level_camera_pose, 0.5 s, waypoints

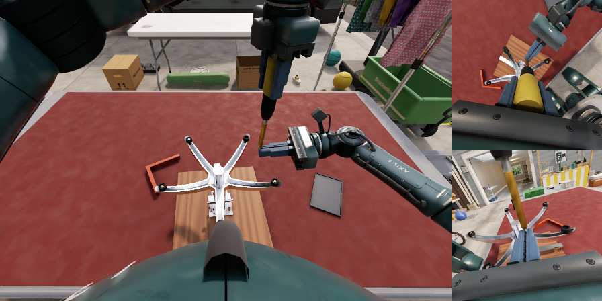R 98 376 347, -99 16 0, 0 1 100, 2. L 86 193 347, -1 100 0, 39 0 -92, 34. Base. Head 0 47. Camera 604, 0 73 68, 100 0 0
R524594337401516500500501600002 L521548337499600500539500408034 B500500500 E500500

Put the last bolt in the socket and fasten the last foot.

R524594337401516500500501600000 L521549337499600500543501410000
